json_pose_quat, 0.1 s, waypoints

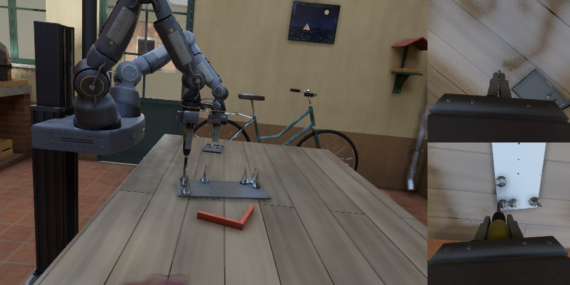R 388 -164 143, -2 0 -100, 17 -98 0, 35. L 484 215 83, -1 -24 -97, -52 83 -20, 2. Base. Camera 482 -1251 415, 0 97 -23, 100 2 9
{"right": {"position": [0.388, -0.164, 0.143], "rotation": [0.001, -0.996, -0.087, 0.008], "gripper": 0.035}, "left": {"position": [0.484, 0.215, 0.083], "rotation": [0.037, 0.265, -0.957, 0.114], "gripper": 0.002}, "base": [0.000, 0.000, 0.000]}

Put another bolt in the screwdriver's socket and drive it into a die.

{"right": {"position": [0.387, -0.164, 0.138], "rotation": [0.002, -0.996, -0.087, 0.005], "gripper": 0.000}, "left": {"position": [0.501, 0.093, 0.111], "rotation": [0.165, 0.578, -0.770, 0.214], "gripper": 0.000}, "base": [0.000, 0.001, 0.000]}
